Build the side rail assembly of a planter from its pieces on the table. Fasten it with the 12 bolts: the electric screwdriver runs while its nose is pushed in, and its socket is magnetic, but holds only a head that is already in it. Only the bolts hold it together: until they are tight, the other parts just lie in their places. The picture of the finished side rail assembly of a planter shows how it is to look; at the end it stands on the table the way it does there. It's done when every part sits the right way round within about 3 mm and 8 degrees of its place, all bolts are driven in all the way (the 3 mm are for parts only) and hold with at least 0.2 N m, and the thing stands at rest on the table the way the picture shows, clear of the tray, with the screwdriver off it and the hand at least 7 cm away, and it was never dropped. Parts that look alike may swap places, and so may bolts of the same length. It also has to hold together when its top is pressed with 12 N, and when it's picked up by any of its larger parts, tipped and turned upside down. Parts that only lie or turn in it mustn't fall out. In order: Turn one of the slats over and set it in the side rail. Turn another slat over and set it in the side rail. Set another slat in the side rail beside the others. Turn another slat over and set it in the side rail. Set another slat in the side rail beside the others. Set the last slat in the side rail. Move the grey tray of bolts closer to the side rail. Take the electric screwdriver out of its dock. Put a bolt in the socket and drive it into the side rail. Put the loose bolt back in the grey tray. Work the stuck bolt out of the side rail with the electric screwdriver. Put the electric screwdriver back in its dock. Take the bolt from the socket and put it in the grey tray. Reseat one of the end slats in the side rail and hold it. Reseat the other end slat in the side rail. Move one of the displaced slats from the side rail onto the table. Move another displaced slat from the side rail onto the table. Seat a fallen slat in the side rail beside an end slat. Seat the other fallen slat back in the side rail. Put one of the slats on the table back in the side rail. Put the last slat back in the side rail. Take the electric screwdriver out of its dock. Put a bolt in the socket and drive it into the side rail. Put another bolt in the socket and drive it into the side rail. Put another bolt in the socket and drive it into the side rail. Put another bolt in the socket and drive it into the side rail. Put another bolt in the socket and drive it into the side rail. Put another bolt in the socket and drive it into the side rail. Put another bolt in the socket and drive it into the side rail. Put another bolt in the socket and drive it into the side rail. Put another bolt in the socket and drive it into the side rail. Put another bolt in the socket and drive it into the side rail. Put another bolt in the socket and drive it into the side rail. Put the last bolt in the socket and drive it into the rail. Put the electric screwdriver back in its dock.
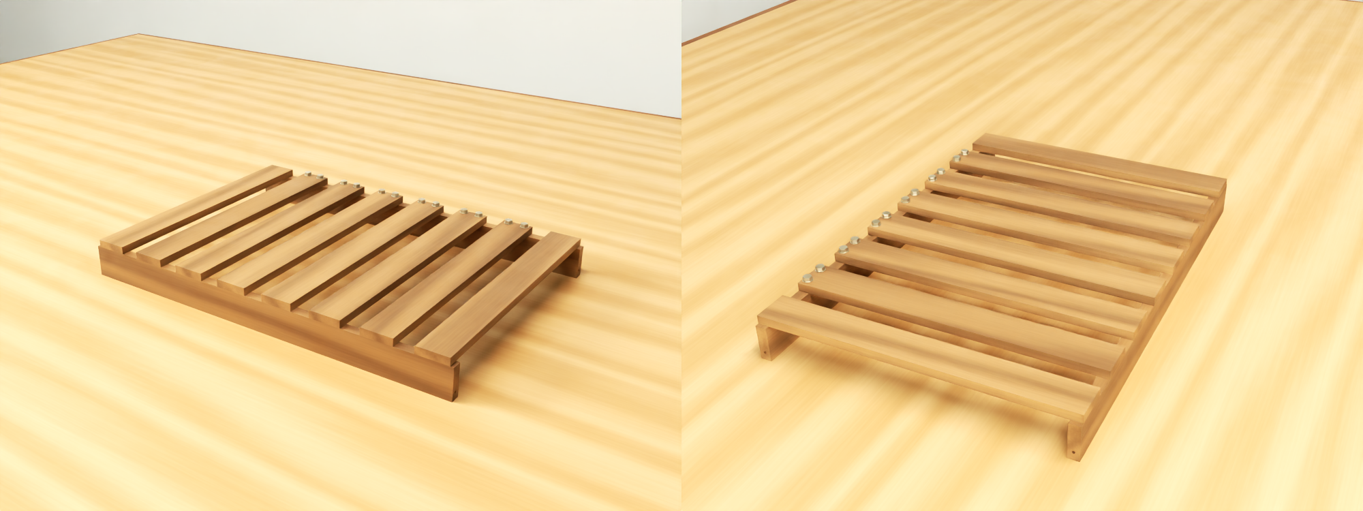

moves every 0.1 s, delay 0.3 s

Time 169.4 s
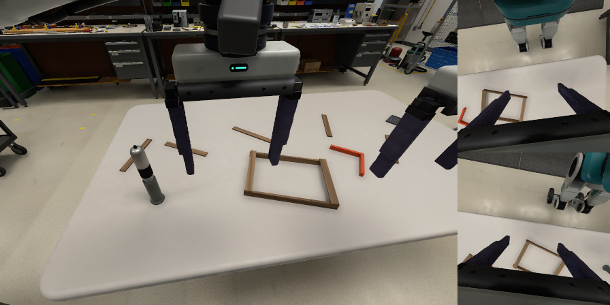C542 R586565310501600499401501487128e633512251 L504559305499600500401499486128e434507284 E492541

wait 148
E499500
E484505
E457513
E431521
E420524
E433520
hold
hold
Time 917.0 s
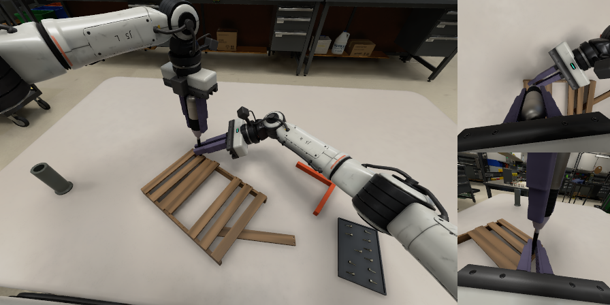C548 R472615353410542504506503600010e567573284 L476591353501600501586499449036e418526304 E506548

hold
hold
hold
hold
hold
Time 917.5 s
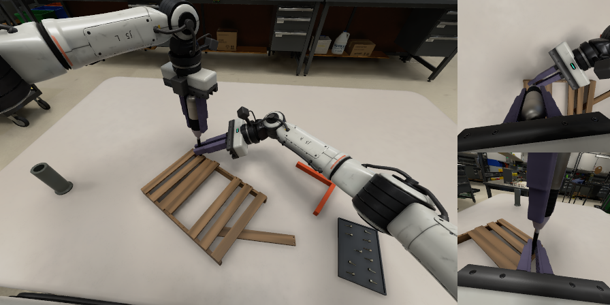C548 R472615353410542504506503600010e567573284 L476591353501600501586499449036e418526304 E506548

hold
hold
hold
hold
hold
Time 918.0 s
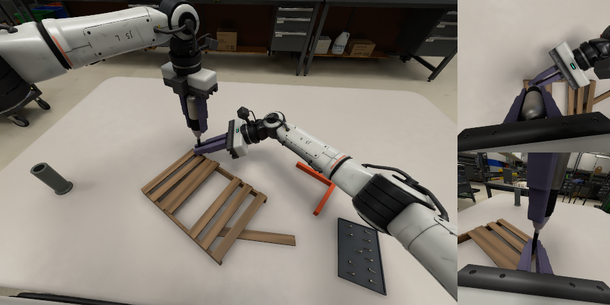C548 R472615353410542504506503600010e567573284 L476591353501600501586499449036e418526304 E506548

hold
hold
hold
hold
hold
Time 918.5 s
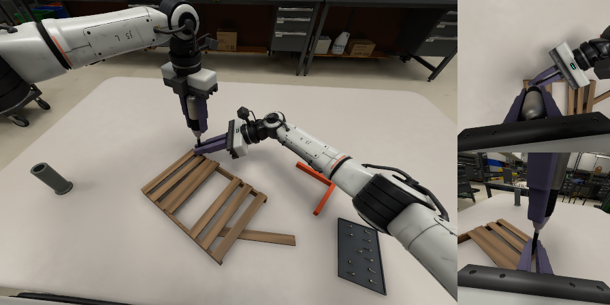C548 R472615353410542505506503600010e567573284 L476591353501600501586499449036e418526304 E506548

hold
hold
hold
hold
hold
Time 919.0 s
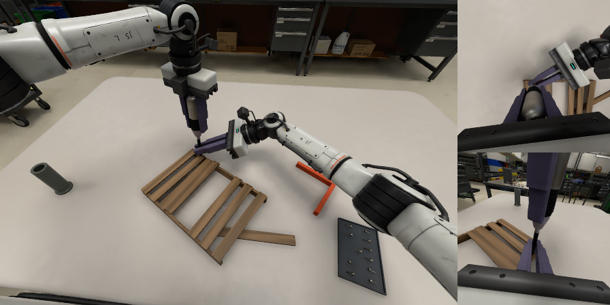C548 R472615353410543505506503600010e567573284 L476591353501600501586499449036e418526304 E506548

hold
hold
hold
hold
hold
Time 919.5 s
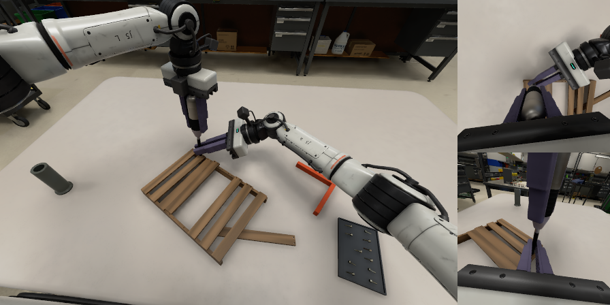C548 R472615353410542505506503600010e567573284 L476591353501600501586499449036e418526304 E506548

hold
hold
hold
hold
hold
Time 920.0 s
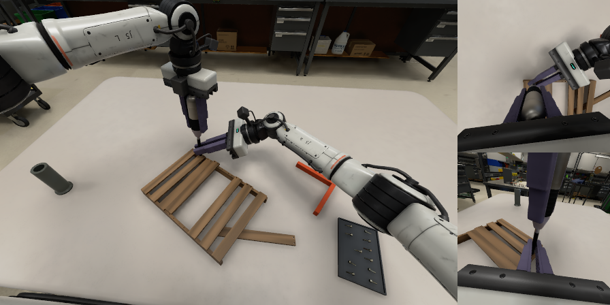C548 R472615353410542505506503600010e567573284 L476591353501600501586499449036e418526304 E506548

hold
hold
hold
hold
hold
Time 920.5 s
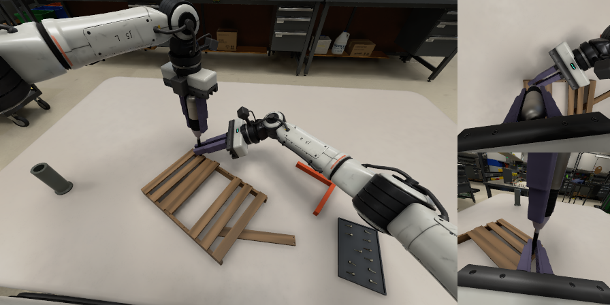C548 R472615353410542505506503600010e567573284 L476591353501600501586499449036e418526304 E506548

hold
hold
hold
R500500500502503500500
R500500500502505500500
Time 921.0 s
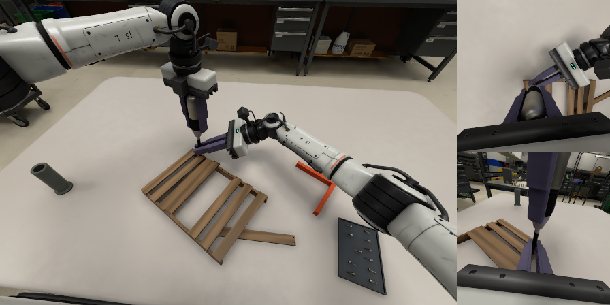C548 R472615353410542505506503600010e567573284 L476591353501600501586499449036e418526304 E506548

R500500500502504500500
hold
hold
hold
hold
